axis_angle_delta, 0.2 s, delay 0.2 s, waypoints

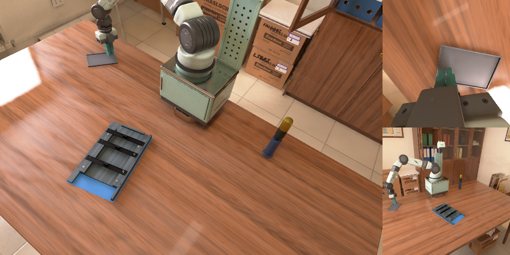R -12 -544 786, 3 14 -99, 97 -24 0, 6. Camera 781 397 1703, -56 -28 -78, -57 81 12

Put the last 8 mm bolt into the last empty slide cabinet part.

position: 0.4 -0.2 0.2; rotation: 0.00 0.00 -1.00 26.4; gripper: 0.6
